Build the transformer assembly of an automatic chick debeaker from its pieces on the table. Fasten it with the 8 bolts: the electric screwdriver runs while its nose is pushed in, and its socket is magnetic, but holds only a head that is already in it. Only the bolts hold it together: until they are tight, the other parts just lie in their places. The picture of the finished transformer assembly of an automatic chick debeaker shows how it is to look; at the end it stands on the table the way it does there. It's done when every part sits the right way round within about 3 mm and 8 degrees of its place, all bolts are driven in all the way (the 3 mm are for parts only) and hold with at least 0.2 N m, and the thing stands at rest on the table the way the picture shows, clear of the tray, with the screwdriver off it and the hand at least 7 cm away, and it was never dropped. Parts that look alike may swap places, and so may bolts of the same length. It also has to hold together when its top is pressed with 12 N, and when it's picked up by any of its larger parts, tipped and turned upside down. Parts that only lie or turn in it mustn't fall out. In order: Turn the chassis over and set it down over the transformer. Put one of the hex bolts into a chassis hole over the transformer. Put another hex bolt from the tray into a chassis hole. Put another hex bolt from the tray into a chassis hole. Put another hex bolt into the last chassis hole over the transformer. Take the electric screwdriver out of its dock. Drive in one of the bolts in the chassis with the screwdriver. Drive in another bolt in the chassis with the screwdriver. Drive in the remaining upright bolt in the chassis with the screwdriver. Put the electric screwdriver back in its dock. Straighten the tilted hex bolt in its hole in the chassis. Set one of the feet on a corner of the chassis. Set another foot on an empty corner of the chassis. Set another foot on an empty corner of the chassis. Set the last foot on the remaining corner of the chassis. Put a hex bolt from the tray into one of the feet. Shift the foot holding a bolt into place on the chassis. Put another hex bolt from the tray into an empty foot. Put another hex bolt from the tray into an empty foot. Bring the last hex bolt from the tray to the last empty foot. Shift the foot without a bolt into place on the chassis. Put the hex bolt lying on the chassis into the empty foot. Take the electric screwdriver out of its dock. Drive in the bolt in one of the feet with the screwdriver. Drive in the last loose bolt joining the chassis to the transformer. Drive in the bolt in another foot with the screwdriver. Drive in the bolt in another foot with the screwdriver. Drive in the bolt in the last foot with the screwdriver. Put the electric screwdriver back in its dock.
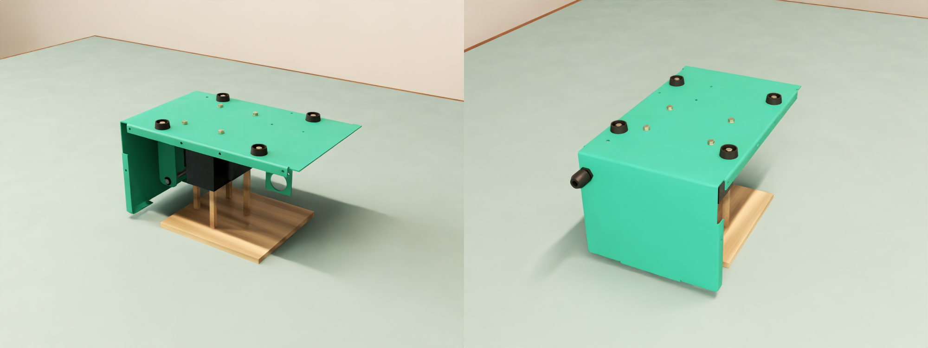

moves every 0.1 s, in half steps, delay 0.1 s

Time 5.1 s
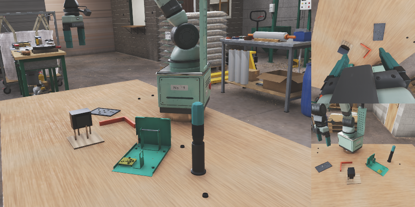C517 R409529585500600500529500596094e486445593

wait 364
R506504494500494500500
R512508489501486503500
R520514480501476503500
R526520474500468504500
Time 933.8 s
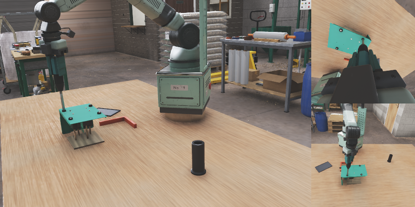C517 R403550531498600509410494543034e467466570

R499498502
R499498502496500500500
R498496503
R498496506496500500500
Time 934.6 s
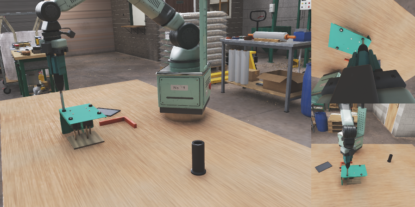C517 R402550533499600505410498544034e467465574

R500496504496500500500
R498496506496500500500
R498498506496500500500
R498498506
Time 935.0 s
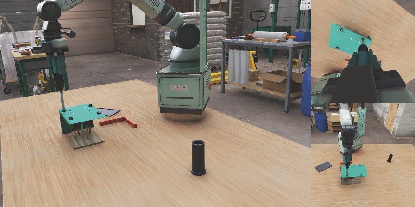C517 R402550534500600502410499544034e467464575

R499496502498500499500
hold
R500498500
hold
hold
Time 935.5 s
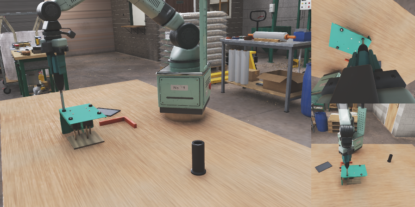C517 R402550535500600500410500544034e466464577

hold
hold
hold
hold
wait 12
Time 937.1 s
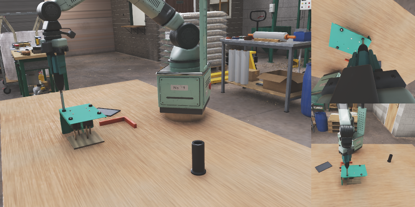C517 R402550535500600501410500544034e466464577

hold
hold
R501498498502500501500
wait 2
R500498500
R500500500
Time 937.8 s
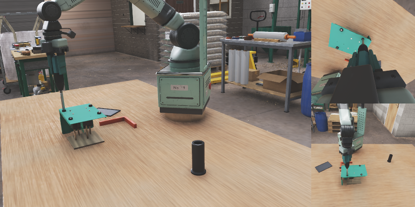C517 R402550534500600501410499544034e467464576

hold
R500502500
R500504500
hold
R500506500
hold
R500506500
R500506500
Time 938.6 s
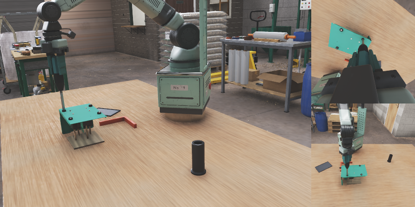C517 R402550534500600501410499544034e467464576

R500508500
hold
hold
hold
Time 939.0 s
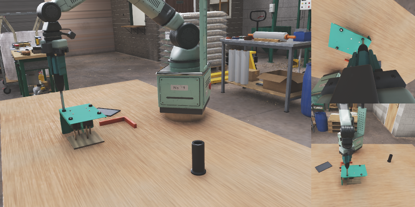C517 R402551534500600501410499544034e466464576

hold
hold
R500508500
hold
